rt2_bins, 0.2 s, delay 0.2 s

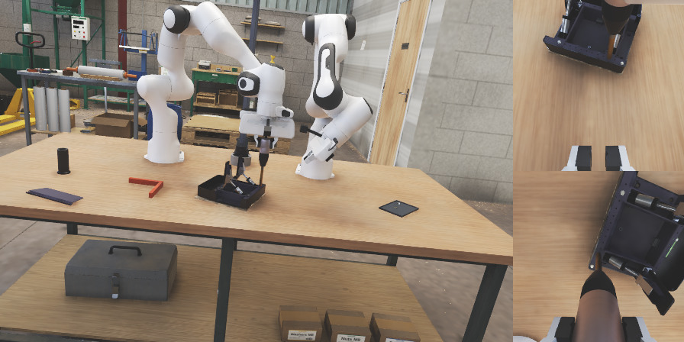R 427 95 210, 2 0 -100, -1 -100 0, 37. L 451 253 177, -1 -64 -77, -100 2 0, 11. Camera 1781 46 527, -95 2 -30, -1 99 10

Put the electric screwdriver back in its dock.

0 128 128 133 128 128 128 168 128 128 128 128 128 128 221
